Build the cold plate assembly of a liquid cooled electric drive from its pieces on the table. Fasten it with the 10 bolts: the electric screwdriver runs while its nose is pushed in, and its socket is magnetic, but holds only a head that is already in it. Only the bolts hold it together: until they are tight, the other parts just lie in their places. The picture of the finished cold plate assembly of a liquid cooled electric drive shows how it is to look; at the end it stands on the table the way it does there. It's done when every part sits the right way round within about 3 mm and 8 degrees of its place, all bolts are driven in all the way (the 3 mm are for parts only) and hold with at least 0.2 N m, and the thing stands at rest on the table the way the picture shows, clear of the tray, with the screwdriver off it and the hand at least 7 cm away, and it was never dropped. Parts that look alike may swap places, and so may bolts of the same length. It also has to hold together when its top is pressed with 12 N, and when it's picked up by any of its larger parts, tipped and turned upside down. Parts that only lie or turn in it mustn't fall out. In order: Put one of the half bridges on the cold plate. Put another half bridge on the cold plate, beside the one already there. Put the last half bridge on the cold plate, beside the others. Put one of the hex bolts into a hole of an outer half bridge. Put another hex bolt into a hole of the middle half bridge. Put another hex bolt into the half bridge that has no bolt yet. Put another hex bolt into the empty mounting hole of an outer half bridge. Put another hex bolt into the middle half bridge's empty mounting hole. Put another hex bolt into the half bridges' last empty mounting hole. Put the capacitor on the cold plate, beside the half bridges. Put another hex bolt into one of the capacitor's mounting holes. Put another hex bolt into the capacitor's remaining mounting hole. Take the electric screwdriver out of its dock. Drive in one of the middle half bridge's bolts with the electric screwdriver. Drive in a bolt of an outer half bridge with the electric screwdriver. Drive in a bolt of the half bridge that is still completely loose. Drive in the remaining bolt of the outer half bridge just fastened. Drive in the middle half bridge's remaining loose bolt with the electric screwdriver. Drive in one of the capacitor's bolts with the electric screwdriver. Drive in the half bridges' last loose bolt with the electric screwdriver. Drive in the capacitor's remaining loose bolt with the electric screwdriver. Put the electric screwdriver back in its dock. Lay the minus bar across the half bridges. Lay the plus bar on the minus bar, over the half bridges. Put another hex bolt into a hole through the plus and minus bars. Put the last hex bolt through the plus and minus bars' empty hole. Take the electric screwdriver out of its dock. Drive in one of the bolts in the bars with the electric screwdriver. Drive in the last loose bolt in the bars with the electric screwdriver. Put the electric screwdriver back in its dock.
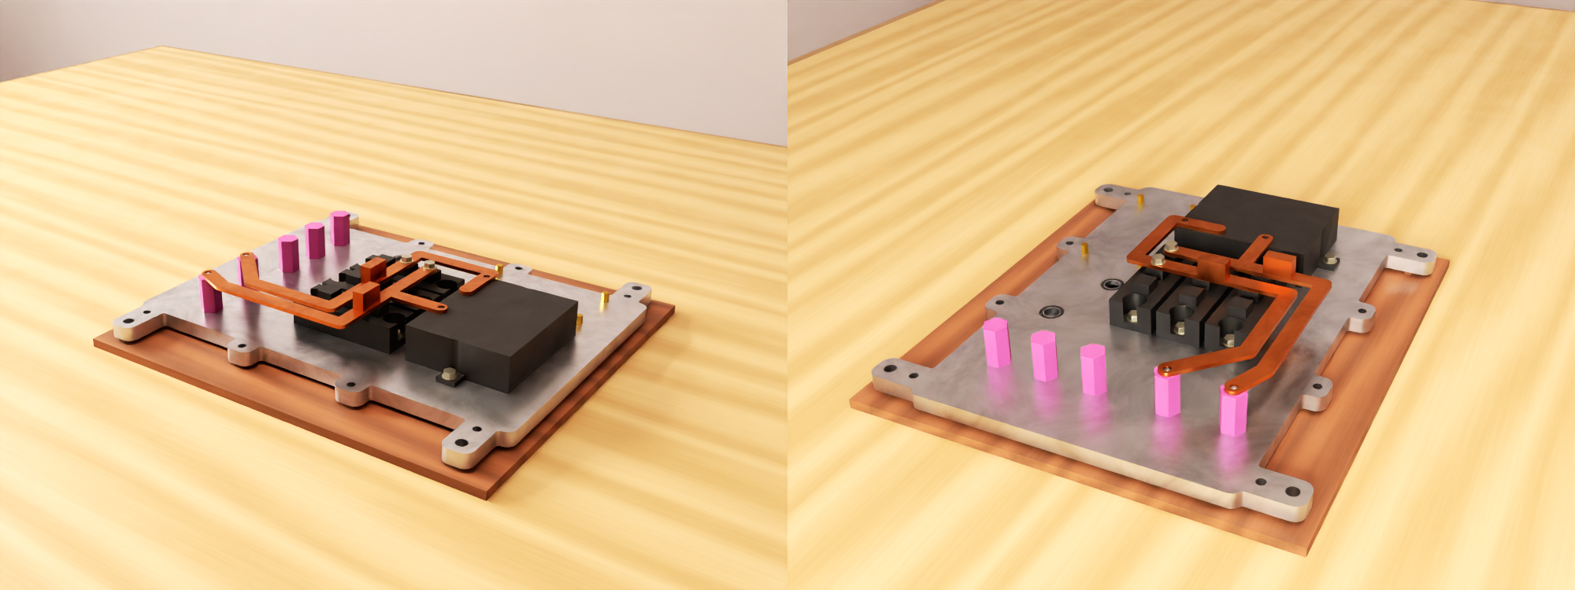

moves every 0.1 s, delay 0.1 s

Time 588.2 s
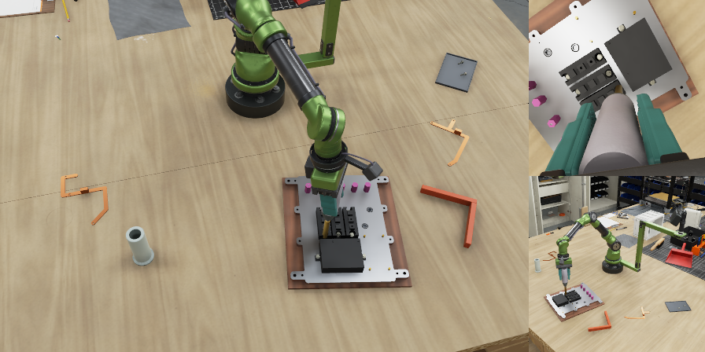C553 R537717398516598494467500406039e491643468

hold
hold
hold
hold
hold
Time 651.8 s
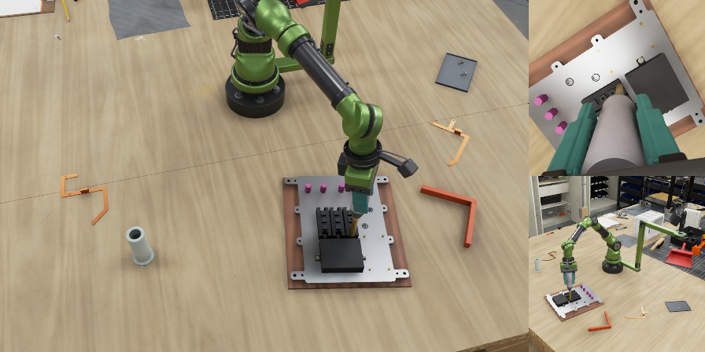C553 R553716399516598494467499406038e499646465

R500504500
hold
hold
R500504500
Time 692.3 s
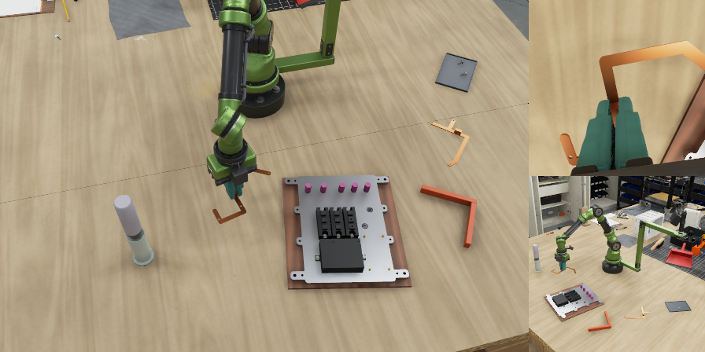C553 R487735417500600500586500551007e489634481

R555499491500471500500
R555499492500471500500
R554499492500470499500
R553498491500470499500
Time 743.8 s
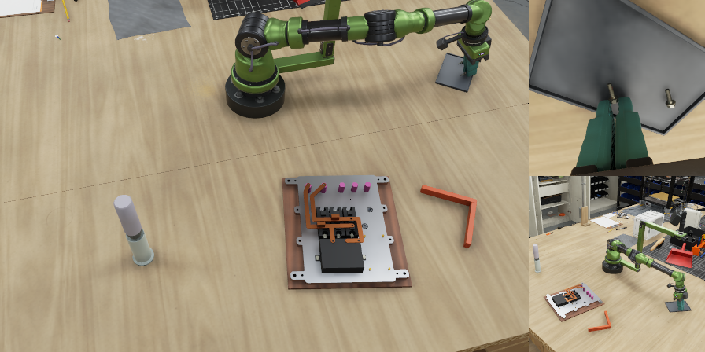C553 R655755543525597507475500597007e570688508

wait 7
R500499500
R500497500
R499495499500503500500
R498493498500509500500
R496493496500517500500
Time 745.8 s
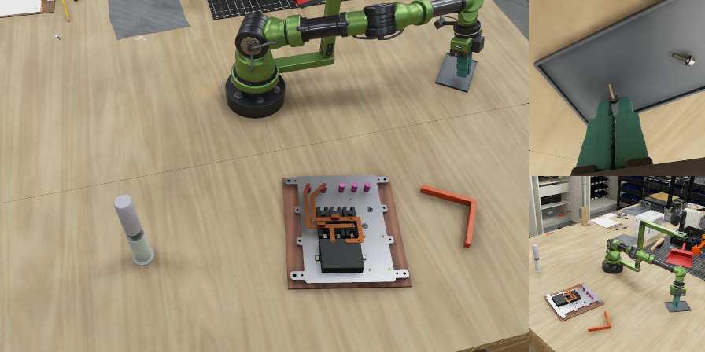C553 R647751537519597482568500573007e569684508

R487500493500537500500e503512501
R487500494500537500500e503514501
R486501495500537500500e503514501
R486502495500536500500e502513501
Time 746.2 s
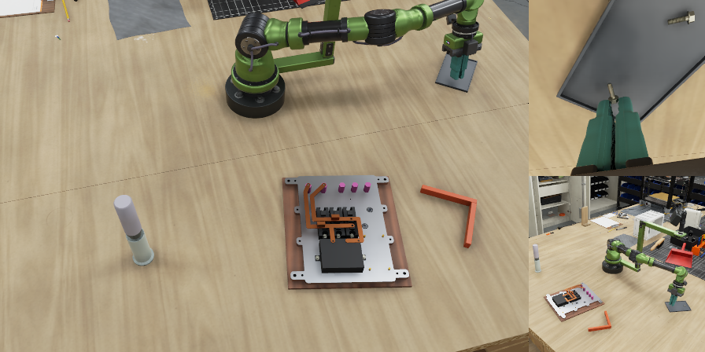C553 R640752534505597475598500519007e571690508

R489503495500530500500
R492504497500522501500e501508501
R495506498500513501500
R498507500500505500500
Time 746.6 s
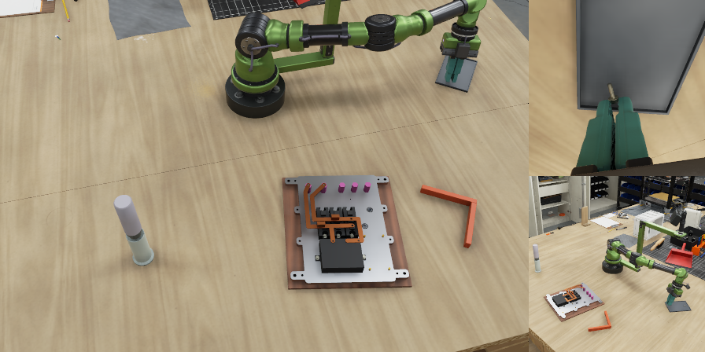C553 R636753532496597475599500485007e571694508

R499505500
R500503500500500500500
hold
hold
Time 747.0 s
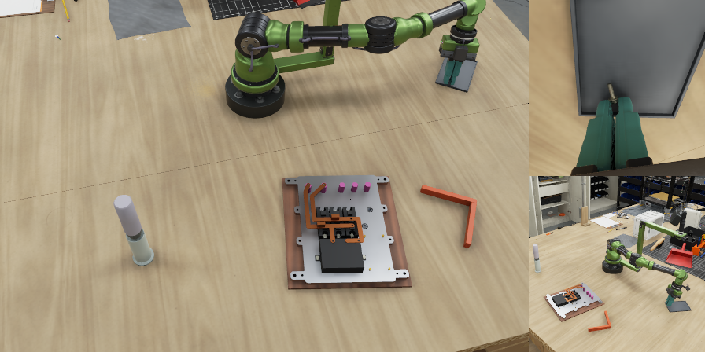C553 R636755532496597475599500483007e571695508

hold
hold
R500500500500500500506
hold
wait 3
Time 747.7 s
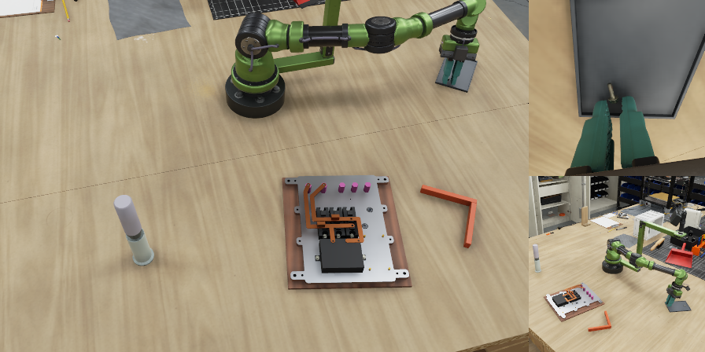C553 R636755532496597475599500483013e571695508

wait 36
R500499500
R500496500501500500500
R500494500506500499505
R500493501515500497500
R501495502524500496504
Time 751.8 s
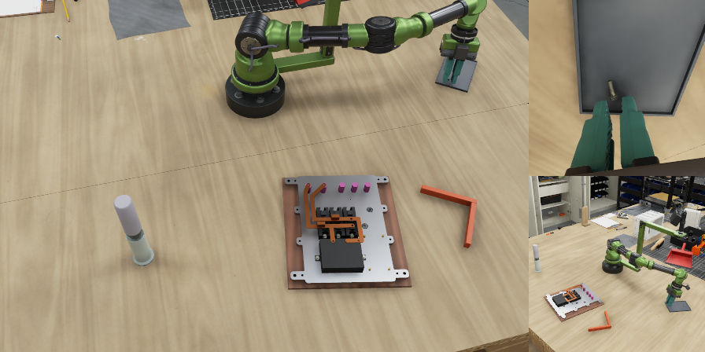C553 R636753532497598481599500483013e570694502

R501496503531500495500e487523449
R501497503536500495500
R500496503538500494500
R500495503538500494504
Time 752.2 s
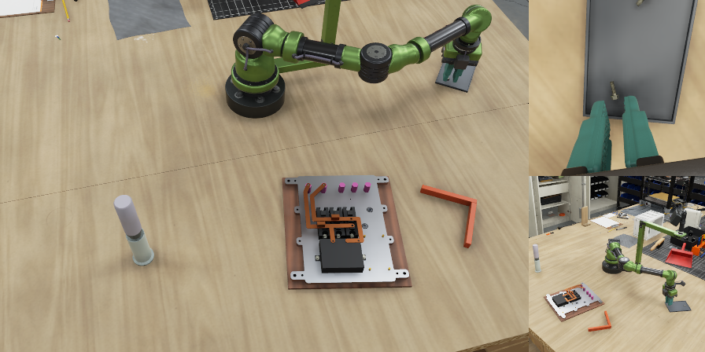C553 R637752533503598521599500484017e566702486

R501495503538500494500e477550475
R501496503538500494505e478547483
R500498502536500494500e480537487
R500498502531500495505e484526492
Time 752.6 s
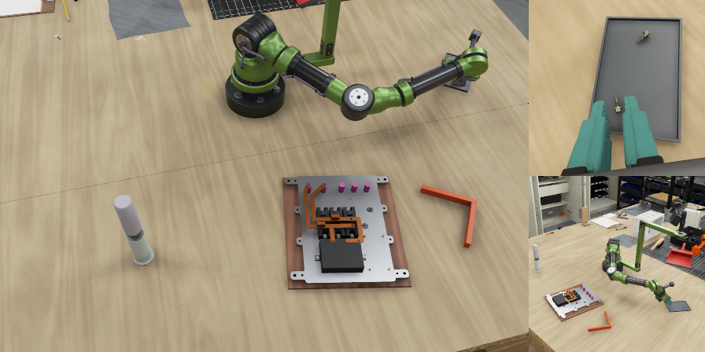C553 R637749535512566574599500484022e554725473

R500499502522500496500
R500499501513500498500e495510499
R500499500506500499500
hold
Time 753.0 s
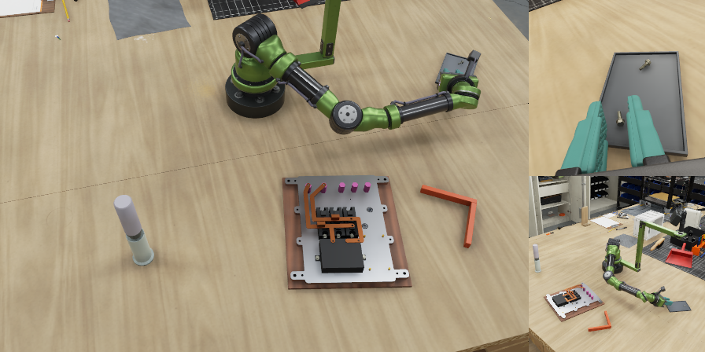C553 R637749535515541590599500484023e551730472

hold
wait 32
R500501501500500500496
R500502502500499500500
R500503503500497500490e505493502
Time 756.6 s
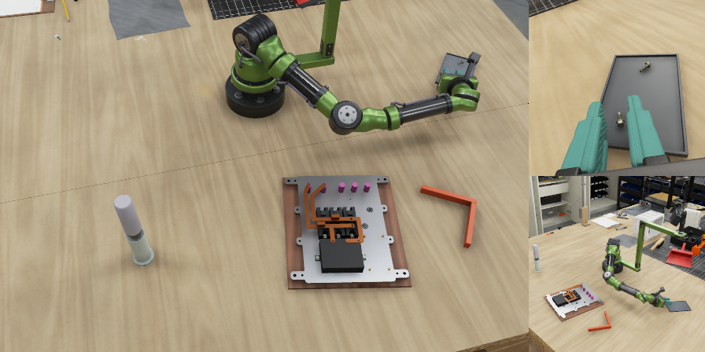C553 R637749535515541590599500484023e551730472

R500504503500497500500
R500505503500497500500
R500507501e503495502
R500505500
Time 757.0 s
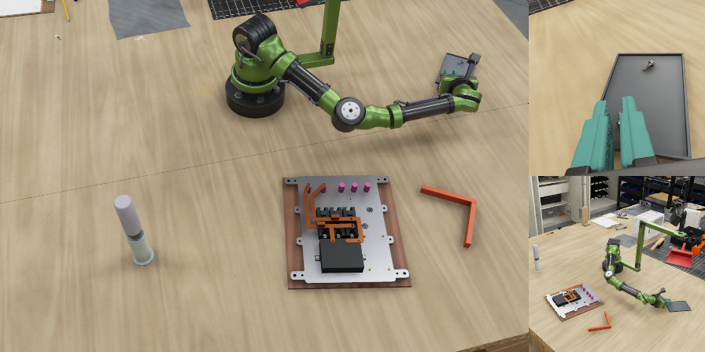C553 R637751537511541591599500488013e553728473

R500504500
Re501497499
R500501500
hold
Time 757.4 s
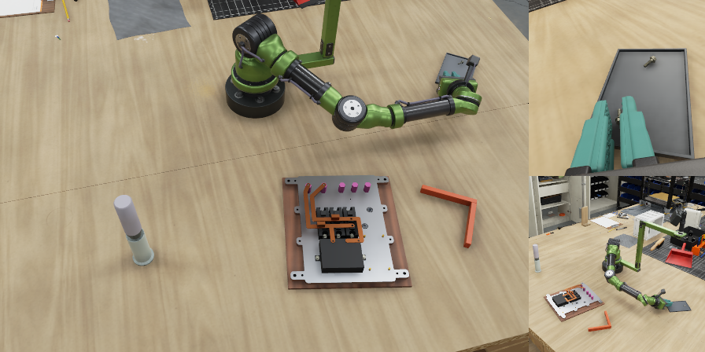C553 R637752537511541591599500488013e553727473

hold
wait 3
R501501500
hold
hold
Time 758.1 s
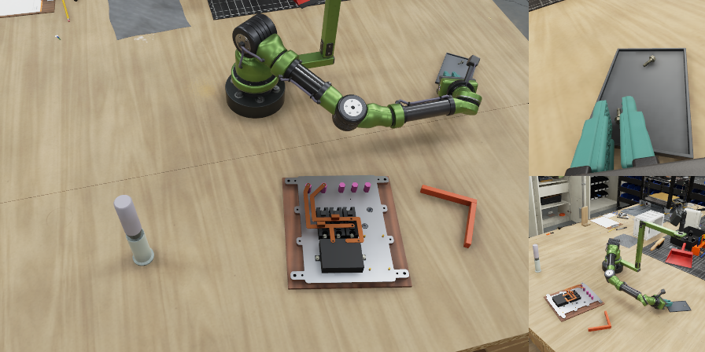C553 R637753537511541591599500488013e554727473

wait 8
R500500500500500500487
hold
hold
hold
hold
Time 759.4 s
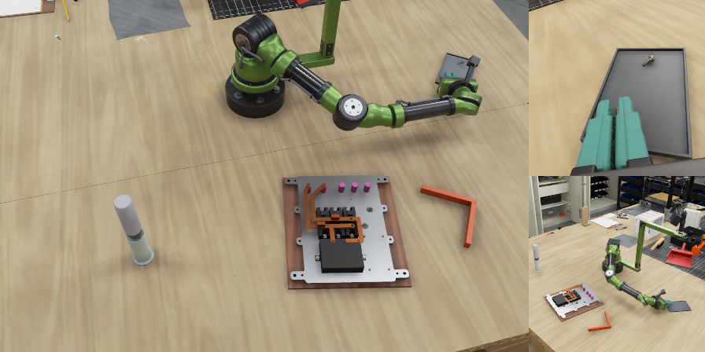C553 R637753537511541591599500488007e554727473

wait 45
Re501496499
R500497500
R500493499
R497489495497500501500e498486491
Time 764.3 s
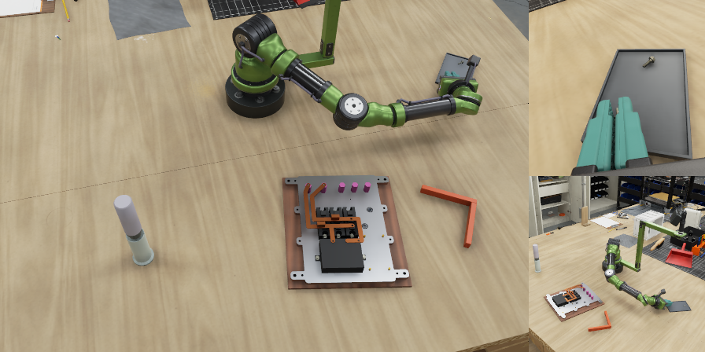C553 R637751537511541591599500488007e554725472

R492487488495500501500
R487486480491500501500
R481486473486499501500
R476489464481499502500
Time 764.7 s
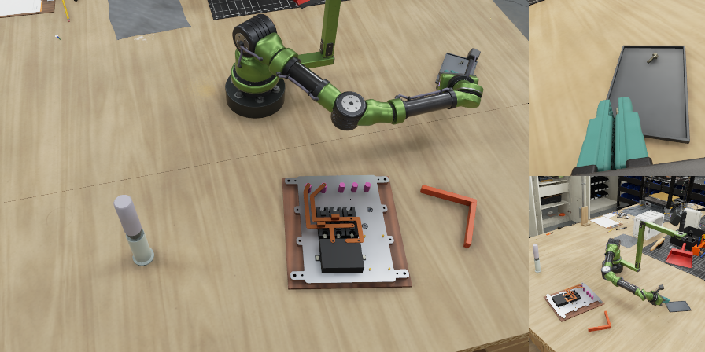C553 R631746529510553584599500488007e549716464

R472493457476500503500
R469495454472500504500
R468496452470499504500e479451485
R468496450469498504500
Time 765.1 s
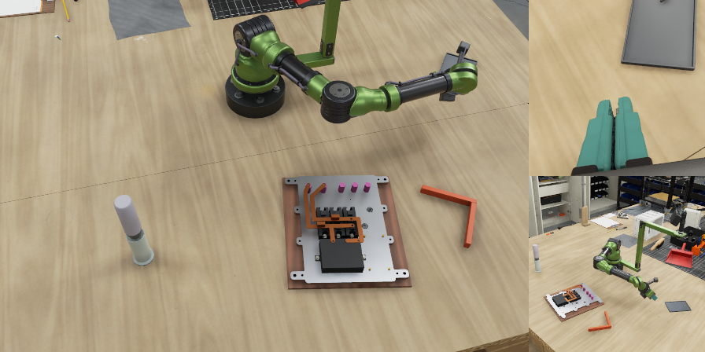C553 R620743512508578562599500488007e542701456

R468496449469498504500
R468495449471498503500e478456498
R469494449474498503500
R468494451479498503500
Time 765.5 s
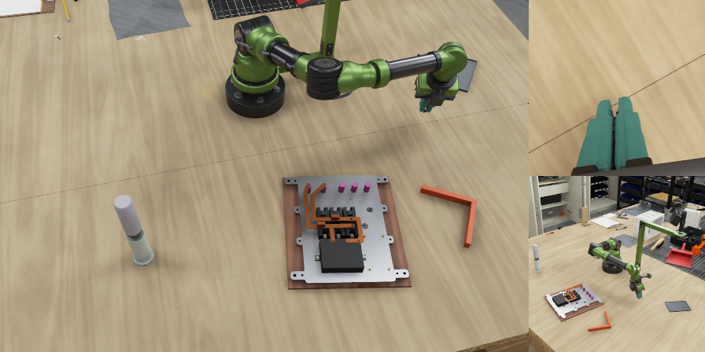C553 R605741488502598519600499491007e530677453

R468494452483498502500
R468494452488498501500e466482494
R468494453492498501500
R468496454495497501500
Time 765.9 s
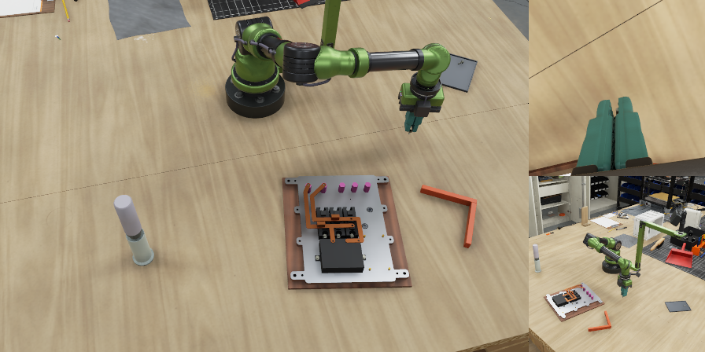C553 R592739470500600502600500493007e519669452

R468497455495497501500e465492495
R469497455495498500500
R469497455495498500500
R469496454495498501500
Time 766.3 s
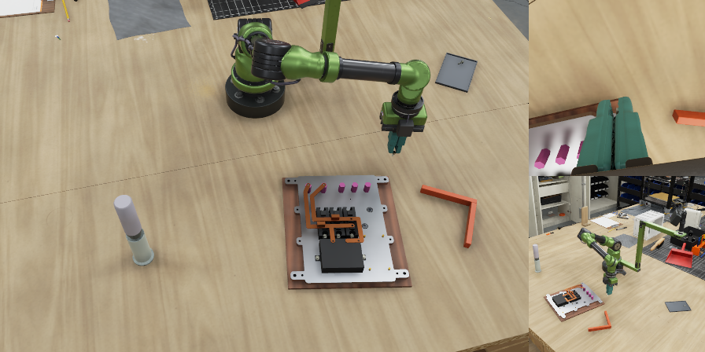C553 R577737448500600494600500498007e500665450

R469496454494498501500e472496501
R469497454494498500500
R469498454494498500500
R469499456494498500500
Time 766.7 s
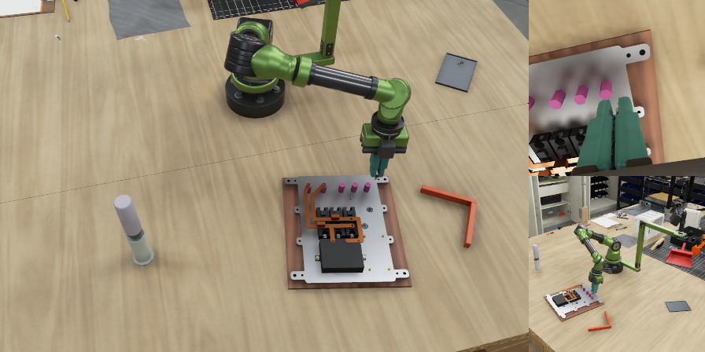C553 R565736430500599487600500500007e491664451

R471501459495499500500e479502501
R476504464496499500500
R481506471497499500500
R487508481
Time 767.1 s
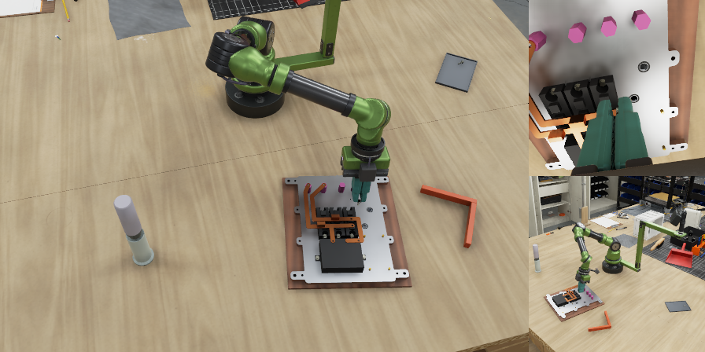C553 R553737413501598480600500503007e481665451

R492509489498500500500
R496508495
R499506498
R501503500
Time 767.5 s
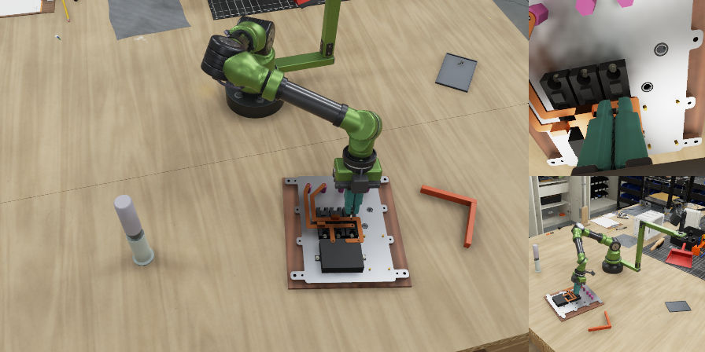C553 R551740410501598478600500503007e480666451

hold
hold
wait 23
R500501500
R501501500
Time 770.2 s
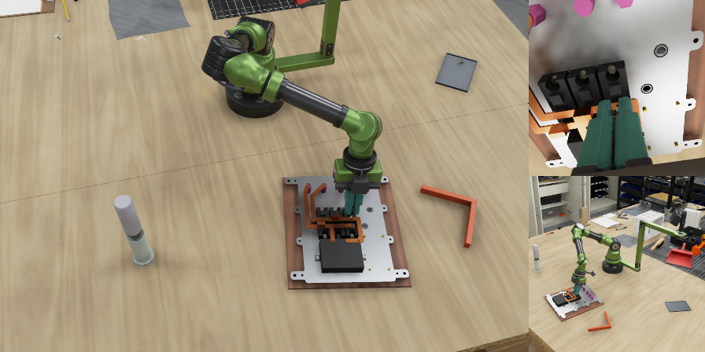C553 R551741410501598478600500503007e480666451

R501502500
R501502500
R500502500
R500502500
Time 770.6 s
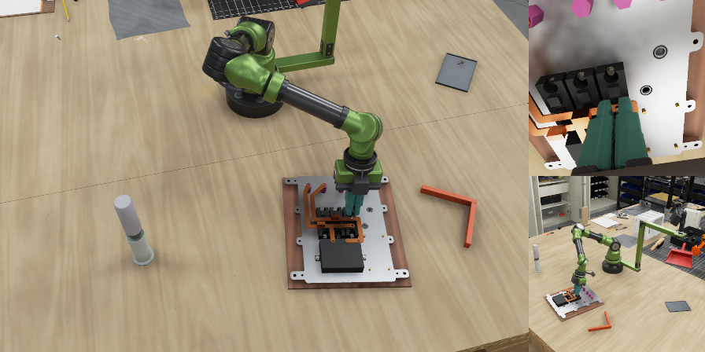C553 R551742410501598478600500503007e481667450

R500502500
hold
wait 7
R500501500
hold
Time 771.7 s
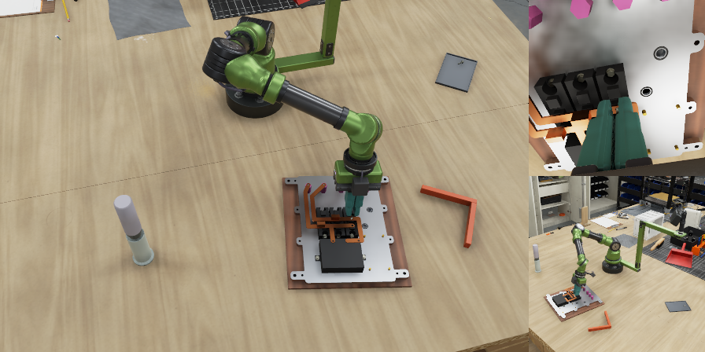C553 R551742410501598478600500503007e481667450

hold
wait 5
R499501500
R499502500
R500503500
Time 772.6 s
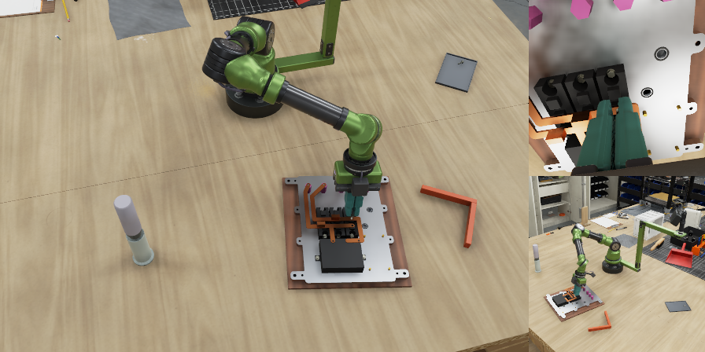C553 R551743410501598478600500503007e481667450

hold
R500502500
R500501500
hold
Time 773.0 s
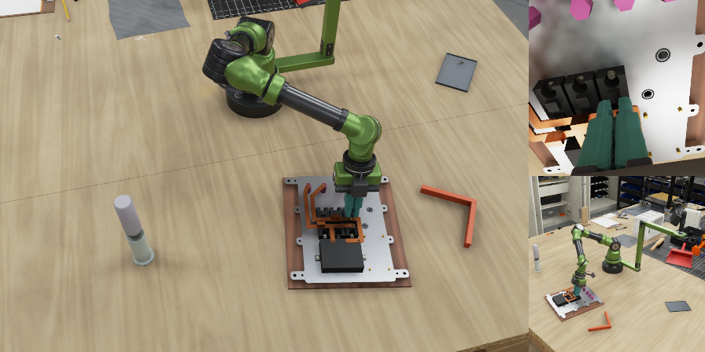C553 R551744410501598478600500503007e481667450

hold
hold
hold
R500500500500500500514
R500500500500500500506
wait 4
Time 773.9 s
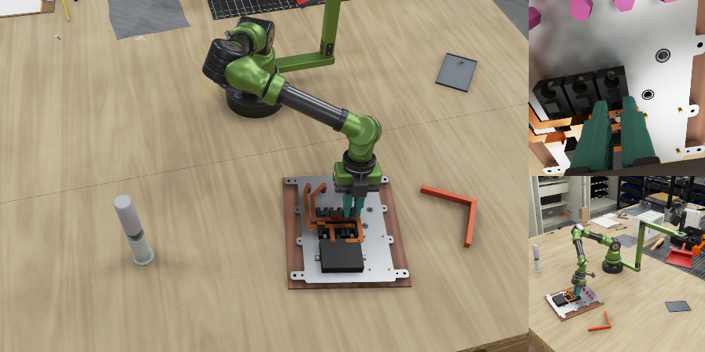C553 R551744410501598478600500503019e481667450

hold
hold
hold
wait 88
R500498500e499502499
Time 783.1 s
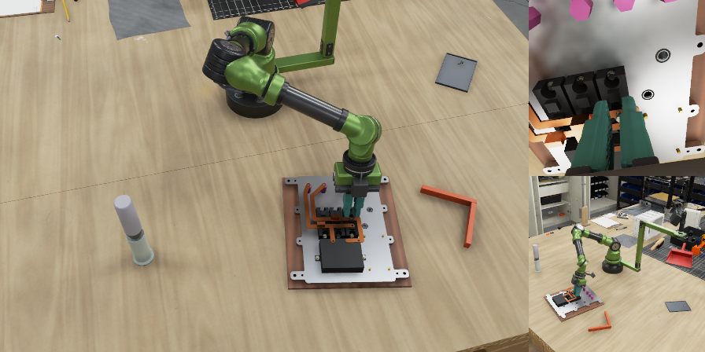C553 R551744410501598478600500503013e481667450

R501495501
R503492504500498500500
R507490509500496500500
R512489517500494500500
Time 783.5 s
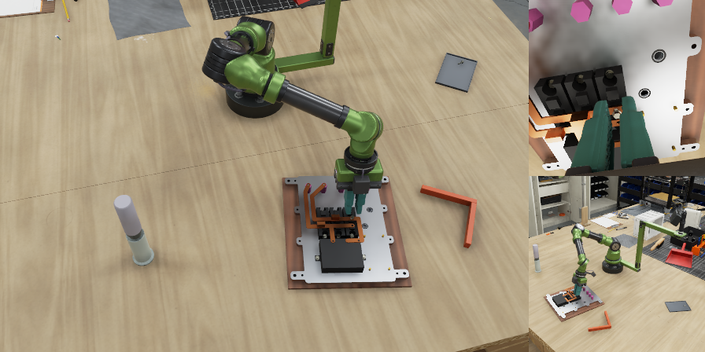C553 R552741411501598478600500505013e480667450

R518490525499490500500
R523492532499487500504e509494502
R528495538499485500500
R529498542499483500500
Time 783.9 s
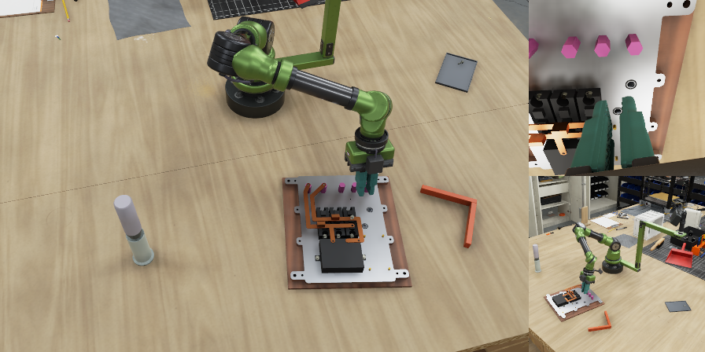C553 R562737425505597477597500523013e484663452

R530500545499482500500e518498499
R532500546499483500500
R534500546500483499500
R534500546500482499504e527502499
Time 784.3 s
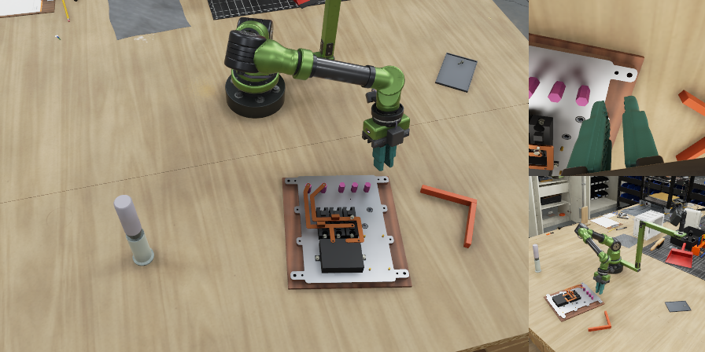C553 R576737444511597478588501548017e494662452

R533500546499482499500
R532500545499483499500
R531500544499483499500e532503503
R531500544500483499500
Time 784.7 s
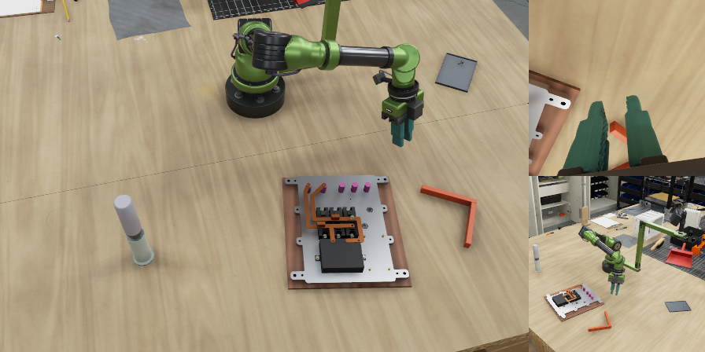C553 R588737461517596480575501566021e504662452

R531501545500482499500
R531502546500482499505
R532502546500483499500e537507511
R533502546500483498500
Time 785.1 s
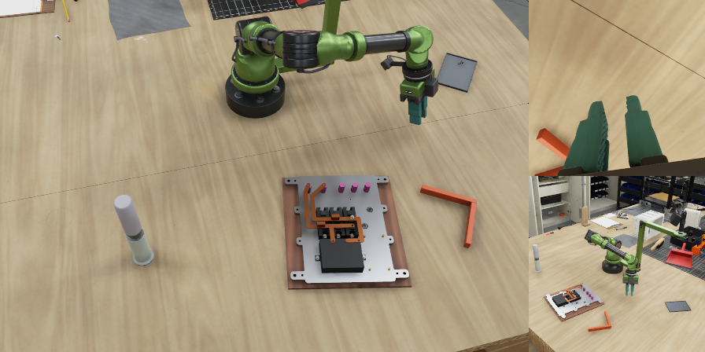C553 R604738483523596485552501585021e523664456

R532503546499482498500
R532503546499482498505e536510517
R531503546500483499497
R530503546500483499500
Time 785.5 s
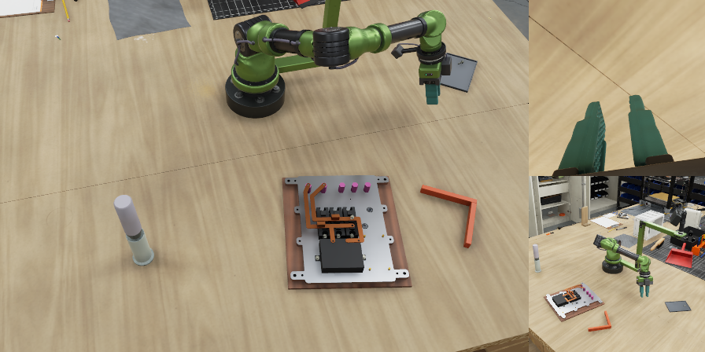C553 R618739503528596491528501596026e539668464

R530504545500482498500
R530504545500482498500e530514524
R530504545500483498500
R531503546500483498500
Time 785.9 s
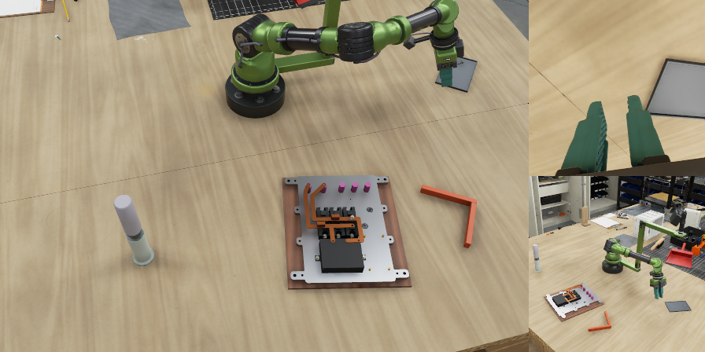C553 R629741520531595498505501600023e549672472

R532504546500483498500
R531506545501483498500e526520534
R530507544501483498500
R528509540500484499500
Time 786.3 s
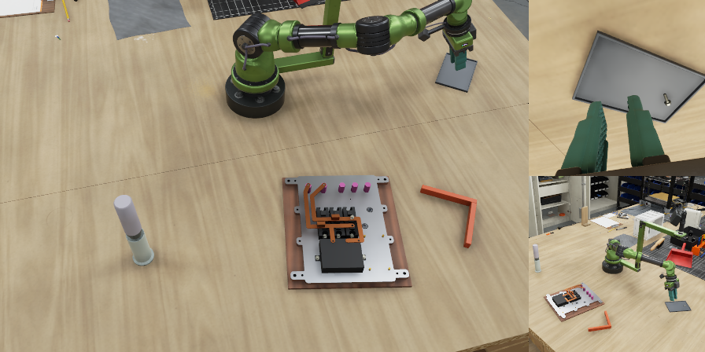C553 R644743542532594507477500597023e564681491

R524510535500486499500
R519512528501489499500
R515512520501492498500
R510511512500495499500
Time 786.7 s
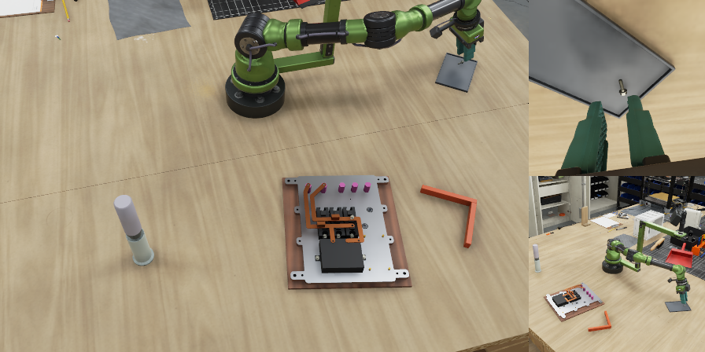C553 R652748555531594513460500592023e570688505

R505508505
R502505502
R501502500
hold
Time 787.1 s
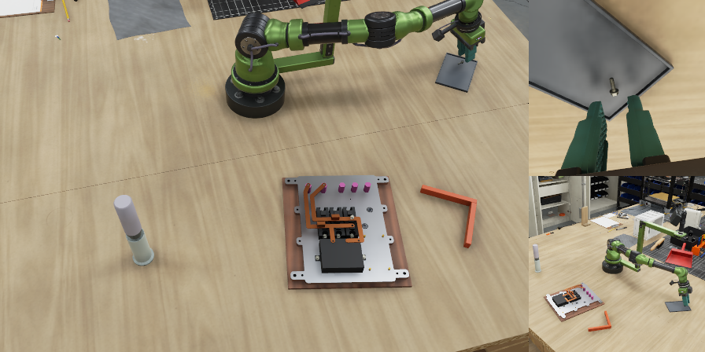C553 R654751556531594514459500591023e571690507

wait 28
R500500500500500500497
R500501501500500500507
R500503501500500500490
R501505501500501500500
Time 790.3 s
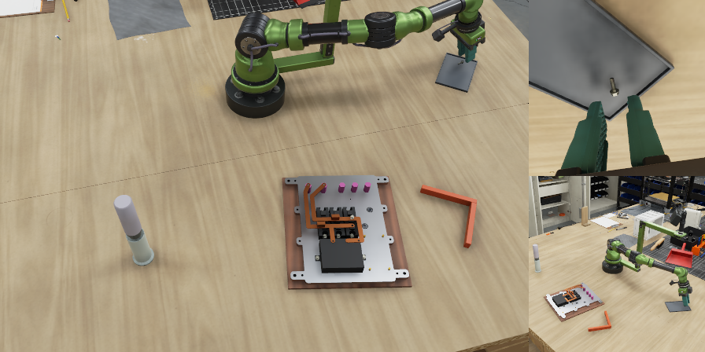C553 R654751556531594514459500591023e570690507

R502507500
R501507500
R501506500
R500505500
